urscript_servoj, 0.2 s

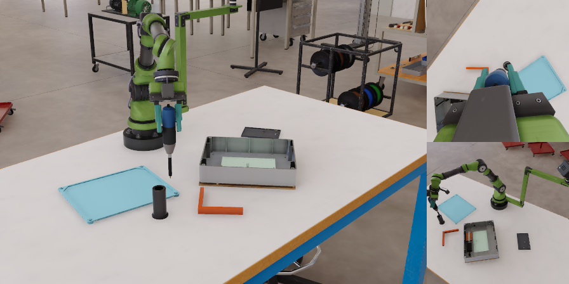R joints 23 27 -10 70 -16 69 -14, 485 -287 275, 33 -25 -91, -60 -80 0, 42. Camera 1523 -1155 803, -65 65 -39, 71 71 0
servoj([0.4007, 0.4630, -0.1742, 1.2285, -0.2850, 1.2099, -0.2461])
rq_move(142)

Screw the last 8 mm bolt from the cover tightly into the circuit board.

servoj([0.2930, 0.4413, -0.1732, 1.2543, -0.3293, 1.2153, -0.1401])
rq_move(169)
